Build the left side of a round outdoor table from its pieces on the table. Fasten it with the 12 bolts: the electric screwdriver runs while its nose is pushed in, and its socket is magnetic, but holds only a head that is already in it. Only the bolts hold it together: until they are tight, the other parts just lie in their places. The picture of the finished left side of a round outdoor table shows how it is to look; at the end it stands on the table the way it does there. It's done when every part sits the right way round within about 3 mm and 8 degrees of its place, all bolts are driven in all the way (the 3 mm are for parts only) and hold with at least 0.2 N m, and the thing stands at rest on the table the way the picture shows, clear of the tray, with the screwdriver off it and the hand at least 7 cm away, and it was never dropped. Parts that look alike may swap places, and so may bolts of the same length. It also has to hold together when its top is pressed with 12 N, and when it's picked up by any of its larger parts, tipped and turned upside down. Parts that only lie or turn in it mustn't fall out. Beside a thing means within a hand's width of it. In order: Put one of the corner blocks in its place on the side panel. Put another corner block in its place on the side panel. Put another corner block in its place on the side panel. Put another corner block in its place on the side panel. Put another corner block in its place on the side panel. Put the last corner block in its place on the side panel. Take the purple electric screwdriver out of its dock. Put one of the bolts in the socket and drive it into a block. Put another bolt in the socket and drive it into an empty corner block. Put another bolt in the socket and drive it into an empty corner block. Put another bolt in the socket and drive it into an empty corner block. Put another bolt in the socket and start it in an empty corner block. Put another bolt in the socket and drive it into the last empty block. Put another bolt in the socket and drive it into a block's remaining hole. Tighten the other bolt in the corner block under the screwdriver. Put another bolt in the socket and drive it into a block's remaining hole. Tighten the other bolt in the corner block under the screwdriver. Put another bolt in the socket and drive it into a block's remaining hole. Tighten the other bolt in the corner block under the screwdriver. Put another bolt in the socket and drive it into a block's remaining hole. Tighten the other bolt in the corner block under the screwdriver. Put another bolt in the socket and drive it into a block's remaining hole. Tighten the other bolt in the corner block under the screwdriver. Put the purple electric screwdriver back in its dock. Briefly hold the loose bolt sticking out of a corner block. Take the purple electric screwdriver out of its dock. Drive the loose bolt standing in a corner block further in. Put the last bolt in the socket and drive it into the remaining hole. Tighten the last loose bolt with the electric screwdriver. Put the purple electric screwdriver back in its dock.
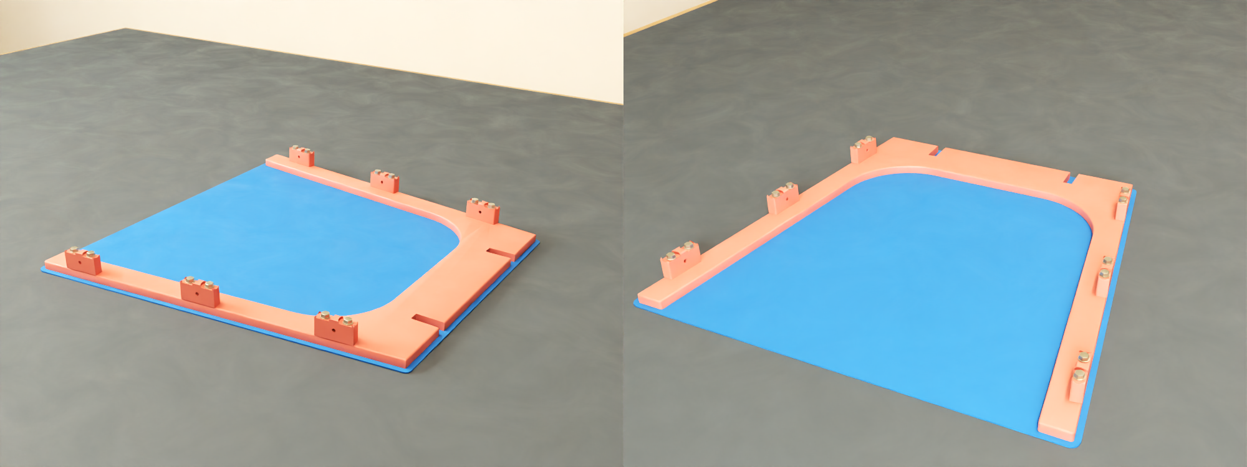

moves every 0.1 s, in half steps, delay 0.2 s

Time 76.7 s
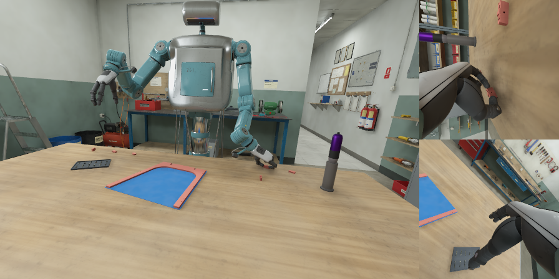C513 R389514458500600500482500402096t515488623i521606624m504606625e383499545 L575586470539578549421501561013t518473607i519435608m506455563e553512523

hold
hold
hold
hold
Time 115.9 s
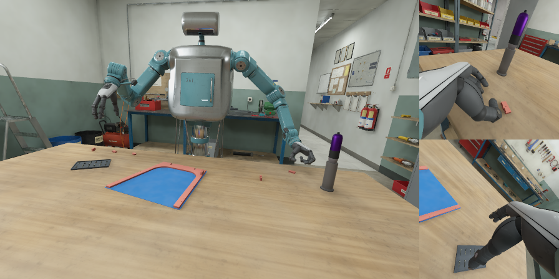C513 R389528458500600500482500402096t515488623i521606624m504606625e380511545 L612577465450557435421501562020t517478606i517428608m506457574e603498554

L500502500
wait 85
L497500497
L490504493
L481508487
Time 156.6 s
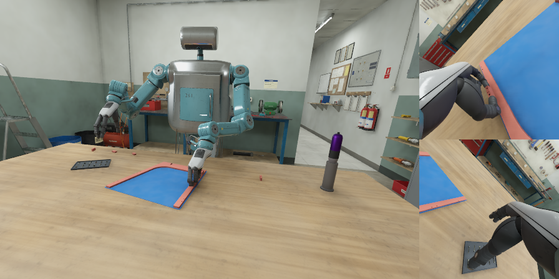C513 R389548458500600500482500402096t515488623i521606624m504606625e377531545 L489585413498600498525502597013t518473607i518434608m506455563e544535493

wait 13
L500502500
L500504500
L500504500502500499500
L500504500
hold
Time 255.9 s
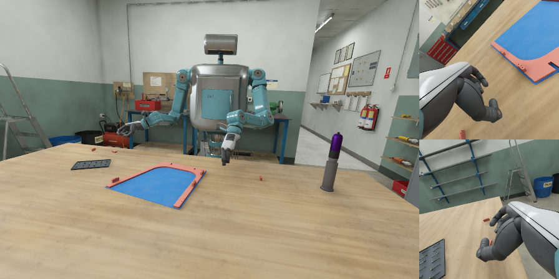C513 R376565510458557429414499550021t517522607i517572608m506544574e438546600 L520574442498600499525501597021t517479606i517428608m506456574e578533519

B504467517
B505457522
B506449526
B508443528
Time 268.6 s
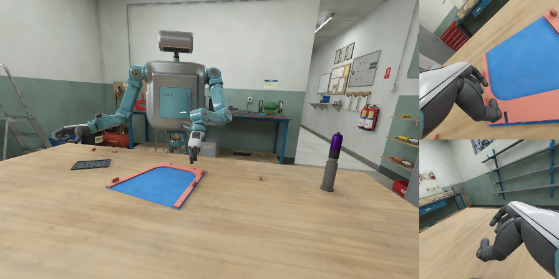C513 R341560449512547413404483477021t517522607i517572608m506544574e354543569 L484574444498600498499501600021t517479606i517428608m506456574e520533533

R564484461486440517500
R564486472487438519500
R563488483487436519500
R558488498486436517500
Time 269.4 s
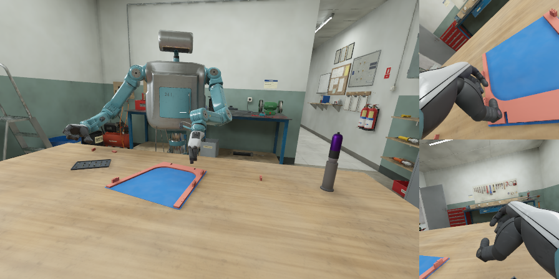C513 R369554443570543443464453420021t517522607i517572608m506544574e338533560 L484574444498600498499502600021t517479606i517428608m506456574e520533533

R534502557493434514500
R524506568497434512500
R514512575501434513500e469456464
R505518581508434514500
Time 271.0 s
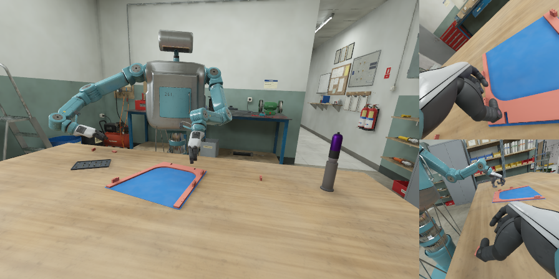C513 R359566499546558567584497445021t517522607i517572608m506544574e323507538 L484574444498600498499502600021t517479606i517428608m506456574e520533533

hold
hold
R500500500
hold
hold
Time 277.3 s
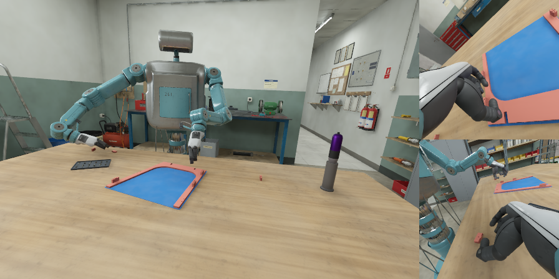C513 R360578501544558569585499447021t517522607i517572608m506544574e328514536 L484574444498600498499501600021t517479606i517428608m506456574e520533533

R528522529
R527526527
R520526520
R514522511
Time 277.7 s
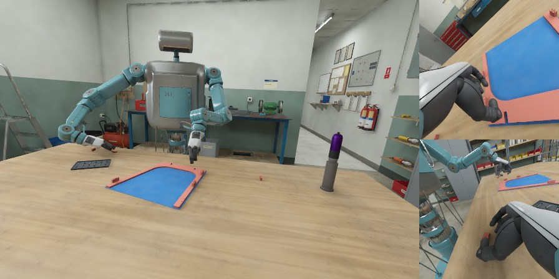C513 R366583507543558569585499447021t517522607i517572608m506544574e327515540 L484574444498600499499501600021t517479606i517428608m506456574e520533533

R505516507
R501510502
R500506500
hold
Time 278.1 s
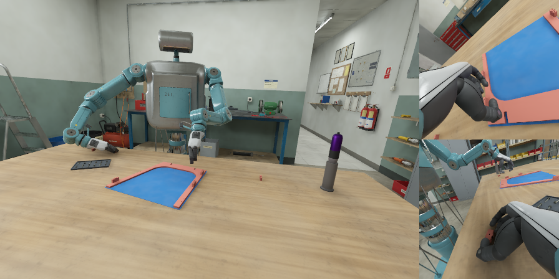C513 R368586508544558569585499447021t517522607i517572608m506544574e328517540 L484574444498600498499501600021t517479606i517428608m506456574e520533533

R500500500
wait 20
R500502500
R500506500
R499508498
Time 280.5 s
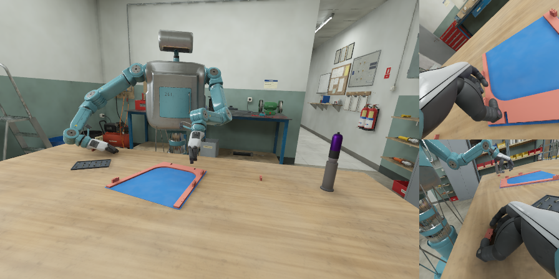C513 R368587508544558569585499447021t517522607i517572608m506544574e329517540 L484574444498600498499501600021t517479606i517428608m506456574e520533533

R499510498
R500510500
R500500500
hold
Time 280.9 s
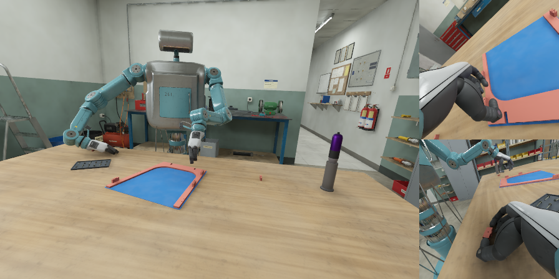C513 R368588508544558569585498447021t517522607i517572608m506543574e330518539 L484574444498600498499502600021t517479606i517428608m506456574e520533533

hold
Rm500500501
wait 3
Rt500502500i500498500
R501500502t500505500i500495500
Ri500495500
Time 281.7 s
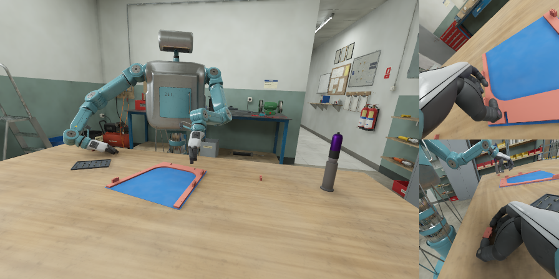C513 R368588508544558569585499447020t517522607i517572608m506543574e330518539 L484574444498600498499501600021t517479606i517428608m506456574e520533533

Ri500495500
Ri500495500
Rt500498499i500498499
R500502500t500504498i501494497m500500497
Rt501510496i502489494
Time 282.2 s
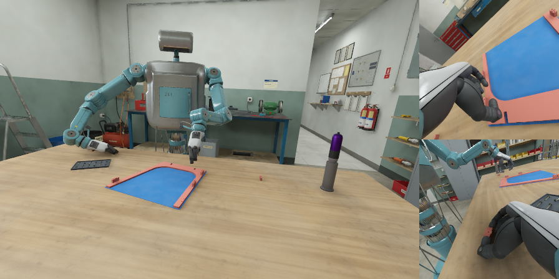C513 R368587508544558569585499447014t517526607i517566608m506543575e329518539 L484574444498600498499501600021t517479606i517428608m506456574e520533533

Rt501513495i502488494m500500497
Rt501514495i503486494m500500497
Rt501515494m500500497
Rm500500497
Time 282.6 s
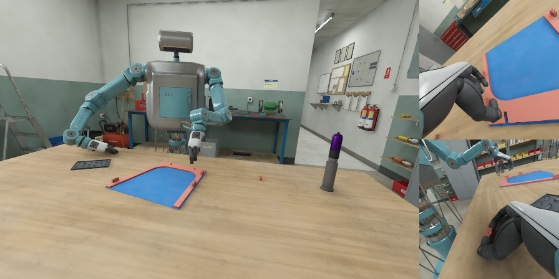C513 R368588508544558569585499447013t518526607i517565607m506543572e330518539 L484574444498600498499501600021t517479606i517428608m506456574e520533533

Rm500500497
Rm500500497
R500502500m501500497
Ri501485492m501500497
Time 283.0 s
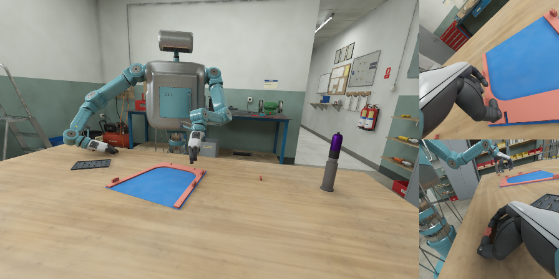C513 R368588508543558569585499447013t518527607i519565608m506544568e330518539 L484574444498600498499501600021t517479606i517428608m506456574e520533533

Rm500500497
hold
Rm500501498
hold
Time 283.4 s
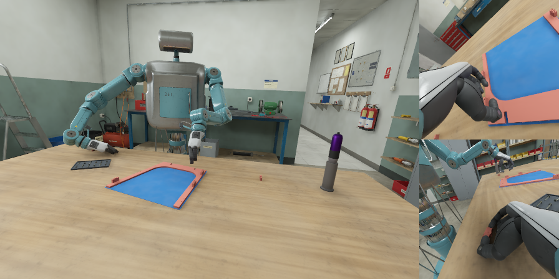C513 R368588508544558569585499447013t518526607i517565608m506544564e330518539 L484574444498600498499502600021t517479606i517428608m506456574e520533533

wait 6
R498500501498500501500
R498498501496498502500
R501492502490498502500e482480508
R503488501483496505500
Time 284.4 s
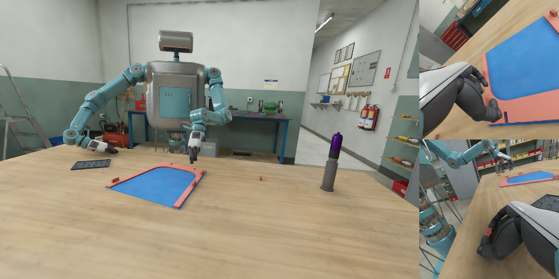C513 R368587508543559569585499448014t518526607i517565608m507545563e329517540 L484574444498600499499501600021t517479606i517428608m506456574e520533533

R501488502475496509500t500515493
R501490502471494508500
R500492500467494510500
R500494500467494510500
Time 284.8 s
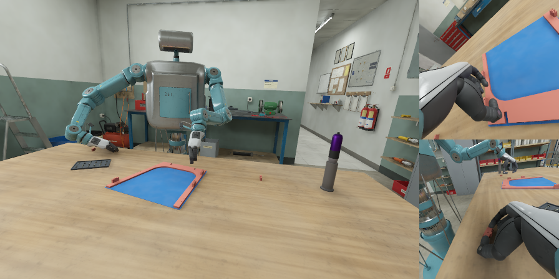C513 R368586508537572559587495452014t518526607i517565608m507545563e323511544 L484574444498600498499502600021t517479606i517428608m506456574e520533533

R501494502467494510500
R501494502467494510500i503485493
R501496502465492511500
R502496504465492511500
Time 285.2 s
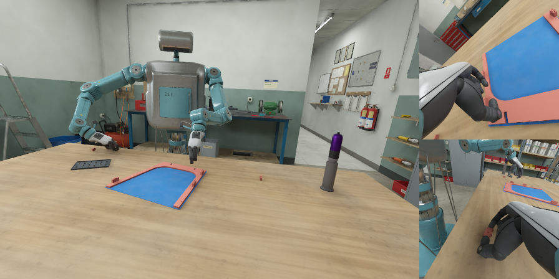C513 R367585508528587541590491458014t518527607i517565608m507545563e317503549 L484574444498600498499501600021t517479606i517428608m506456574e520533533

R502496504467494510500
R501496502467494510500
R501496502467494510500
R502498504467494510500
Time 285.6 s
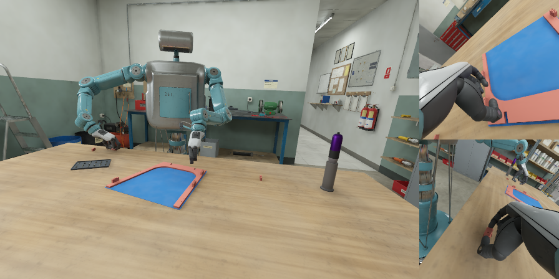C513 R367585507518596519593489465014t517527607i518565609m507545563e313496553 L484574444498600498499501600021t517479606i517428608m506456574e520533533

R500500504465492511500
R500500504465492511500
R502502504467494510500
R503502501467494510500
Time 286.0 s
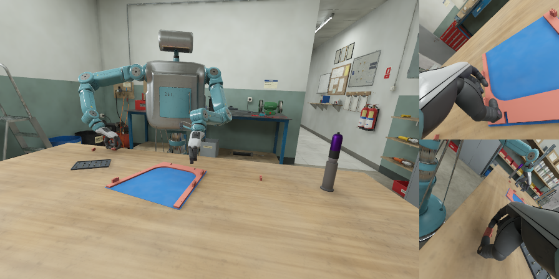C513 R367584507510599495596489473014t517527607i518565609m507545563e311489556 L484574444498600498499501600021t517479606i517428608m506456574e520533533

R503502501465492511500
R502502504465492511500
R502502504467494510500
R502504504468494512500
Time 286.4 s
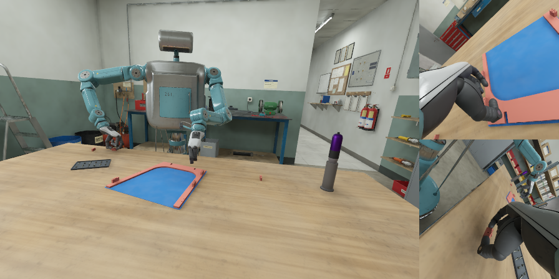C513 R367585506503595470598491480014t517527607i518565609m507545563e310487558 L484574444498600498499501600021t517479606i517428608m506456574e520533533

R502506504468492512500
R499508503467492510500
R498508501472494510500
R499506503475496509500t501514493i502486493
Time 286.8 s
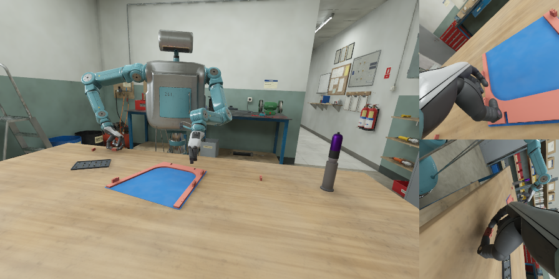C513 R367585506498586449599495487013t517527607i518565609m507545563e311492569 L484574444498600499499501600021t517479606i517428608m506456574e520533533

R501504502483496505500
R499504503489498505500
hold
hold
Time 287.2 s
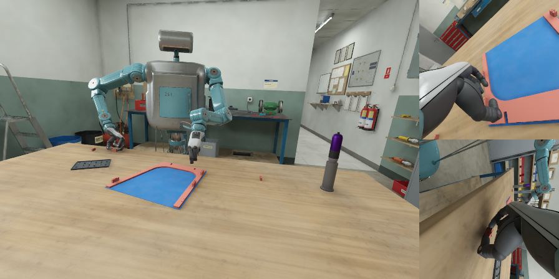C513 R367586506495578438600499490013t518527607i517565609m507545563e314498578 L484574444498600498499501600021t517479606i517428608m506456574e520533533

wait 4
R500502500
R500504500
R502506499
R502506499
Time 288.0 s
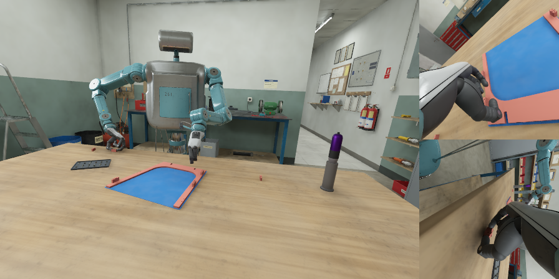C513 R367586506495578437599499490013t518527607i517565609m507545563e314499578 L484574444498600498499501600021t517479606i517428608m506456574e520533533

R500506500
R500500500
hold
hold
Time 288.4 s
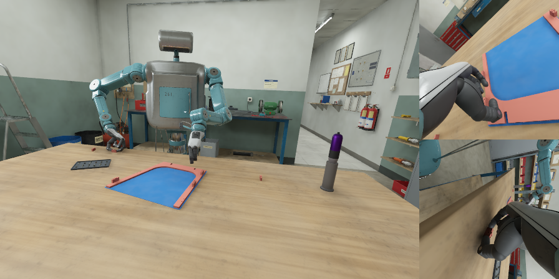C513 R367587506495578437600499490013t517527607i517565609m507545563e314499578 L484574444498600498499502600021t517479606i517428608m506456574e520533533

hold
hold
hold
Ri503485492
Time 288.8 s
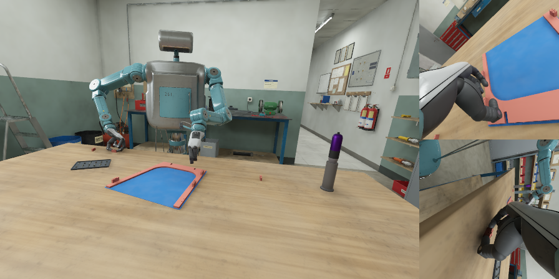C513 R367587506494578437599499490013t518527607i517565609m507545563e314499578 L484574444498600498499501600021t517479606i517428608m506456574e520533533

Rt500509497i502491496
Rt500502499i500498499
Rt500499500i500501500
R498500501t500498500i499502500
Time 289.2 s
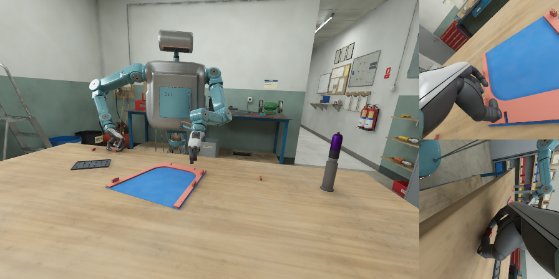C513 R367587506495578437599499490013t517527607i518565609m507545563e314499578 L484574444498600498499501600021t517479606i517428608m506456574e520533533

Rt500497500i500503500
R500500500t499496500i499505500m500500501
Rt499494499i499507499m500499505
Rt499496500i499505499m500500506
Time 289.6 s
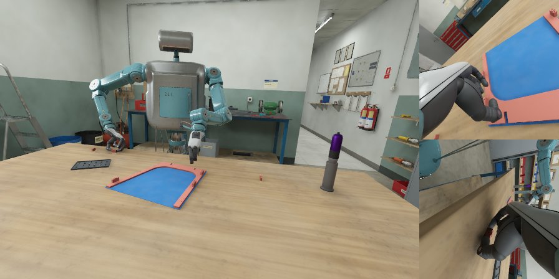C513 R367587506495578437599499490017t517524607i517568609m507545563e314499578 L484574444498600498499501600021t517479606i517428608m506456574e520533533

Rt500498500m500500506
Rm500500506
Rm500499505
hold
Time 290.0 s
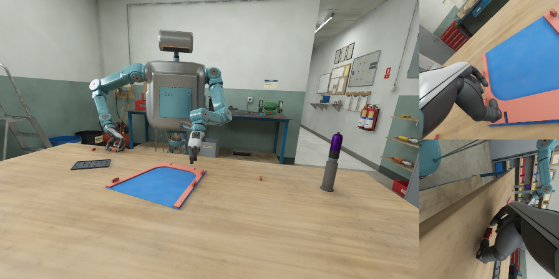C513 R367587506495578437599499490024t516520607i516574608m507544569e314499578 L484574444498600498499501600021t517479606i517428608m506456574e520533533

hold
hold
Rm500500501
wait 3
R500498500502500499500
R499496498505500498500
R501494497512500497500
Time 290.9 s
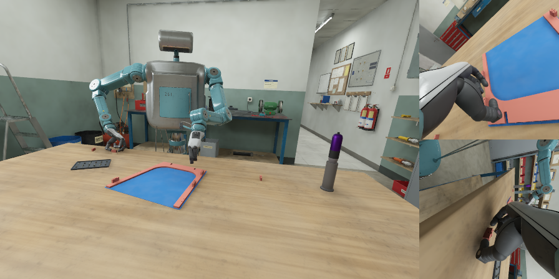C513 R367587506495578437599499490024t517520607i516574608m507543574e314499578 L484574444498600498499501600021t517479606i517428608m506456574e520533533

R501494497519500498500
R502496499521500497500
R501496497519500498500
R499498498517500499500
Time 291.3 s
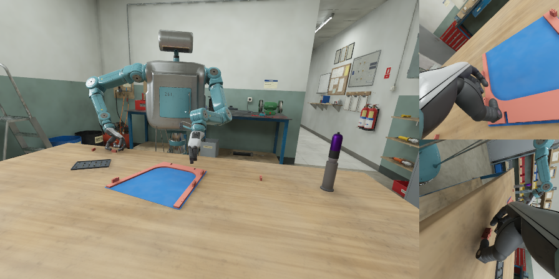C513 R367586506496584446599498490024t517520607i516574608m507543574e311492568 L484574444498600498499501600021t517479606i517428608m506456574e520533533

R501498497516498497500
R499498498514498498500
R497498499514500498500
R498498501516500497500
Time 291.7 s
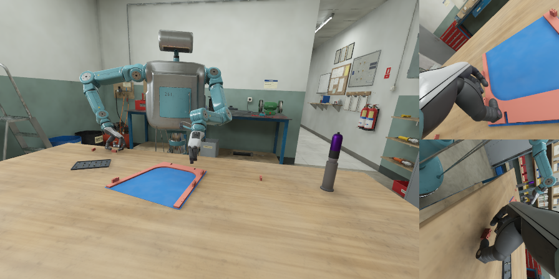C513 R368586506498590456599498490024t517520607i516574608m507543574e310487558 L484574444498600498499501600021t517479606i517428608m506456574e520533533

R498498501517500499500
R497500499517500499500
R499500498521502497500
R501500497529502496500
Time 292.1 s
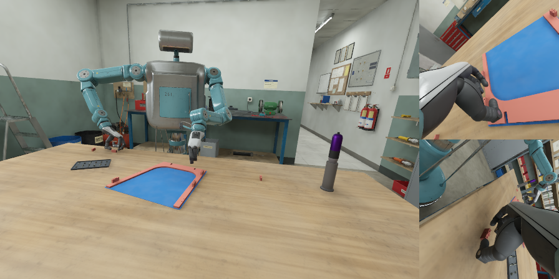C513 R367586506499594467599498490024t517520607i516574608m507543574e311486555 L484574444498600498499501600021t517479606i517428608m506456574e520533533

R500500496534500498500
R498500496536500497500
R500500496537500495500
R500502496537500495500
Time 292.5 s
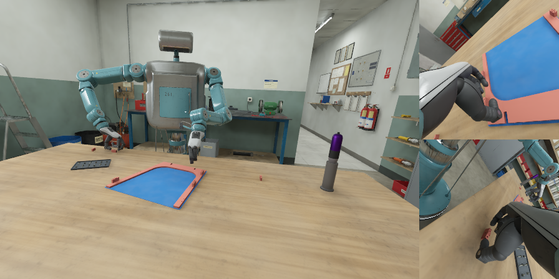C513 R367586507501599488599498489024t517520607i516574608m507543574e312489551 L484574444498600498499501600021t517479606i517428608m506456574e520533533

R501502497536500497500
R501502497536500497500
R501502497533500496500
R501502497529500496500
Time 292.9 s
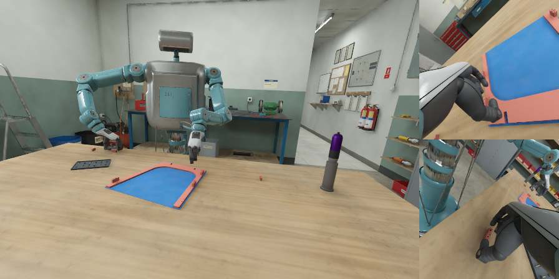C513 R367586507504599515599498488024t517520607i516574608m507543574e315495546 L484574444498600498499501600021t517479606i517428608m506456574e520533533

R499500498523500498500
R499500498515500500500
R500502500509500500500
hold
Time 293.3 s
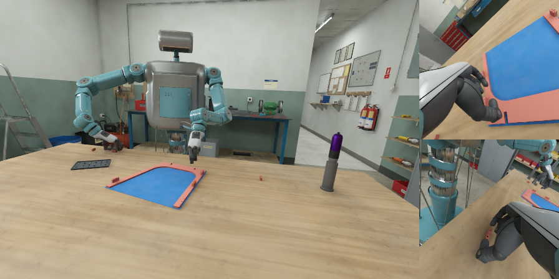C513 R367586507506594534599498488024t517520607i516574608m507543574e318499541 L484574444498600498499501600021t517479606i517428608m506456574e520533533

hold
hold
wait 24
R499504498500502500500
R499508498500504500500
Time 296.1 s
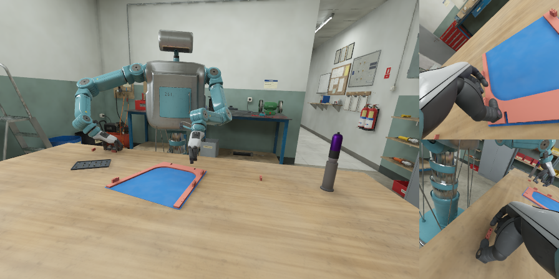C513 R367586508506593537599498488024t517520607i516574608m507543574e318500541 L484574444498600498499501600021t517479606i517428608m506456574e520533533

R499508498500506500500
R499506498
hold
hold
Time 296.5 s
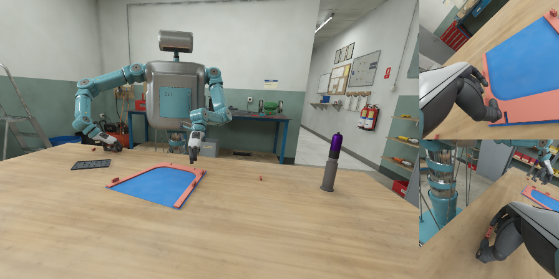C513 R367588507507593536599498485024t517520607i516574608m507543574e319500541 L484574444498600498499501600021t517479606i517428608m506456574e520533533

Rt500503500i500498500
Rt501508500i501492500
Rt501509500i501493500
Rt500502499i500498499m500500499
Rt500503498i501498498m500500497
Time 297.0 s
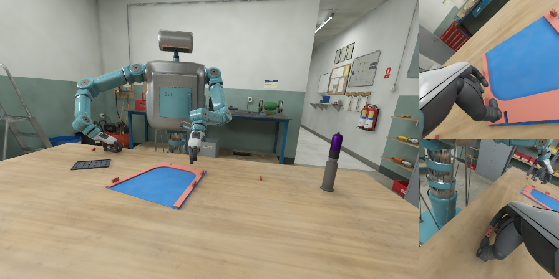C513 R367588507507593536599498485015t517526607i517568608m507543574e319500541 L484574444498600498499501600021t517479606i517428608m506456574e520533533

Rt500503498i501496498
Rm500500497
Rt500504499i500495499m500500497
Rt500505499m500500497
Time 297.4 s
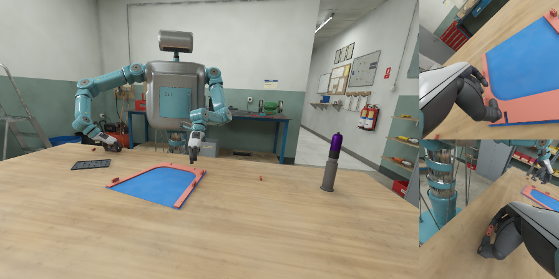C513 R367588507507593536599498485013t517527606i518567607m507543571e319500541 L484574444498600498499501600021t517479606i517428608m506456574e520533533

Rm500500497
Ri501495499m500500497
Rt501505498i501494498m500500497
Rm500500497
Rt501506498m500500497
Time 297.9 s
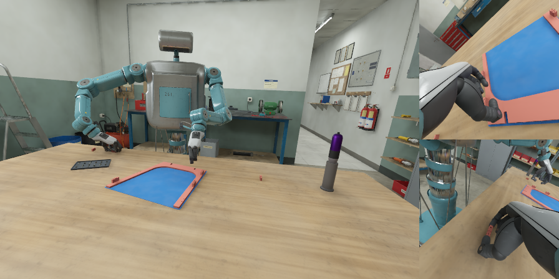C513 R367588507507593536599498485013t517527606i517567608m507543567e319500541 L484574444498600498499501600021t517479606i517428608m506456574e520533533

Rm500501498
Rm500501498
hold
Rm500501499
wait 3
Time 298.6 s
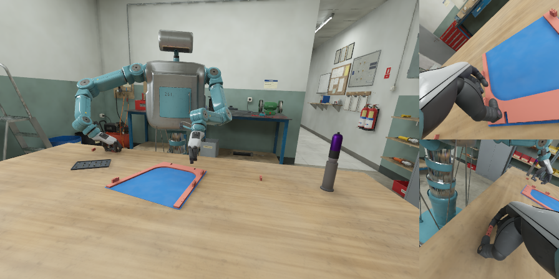C513 R367588507507593536599498485014t518527606i517567607m507545563e319500541 L484574444498600498499501600021t517479606i517428608m506456574e520533533

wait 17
R501496502
R503488501
R501480497499502498500
R502474495498504496500
R507472490495508493500
R512474488489512490500
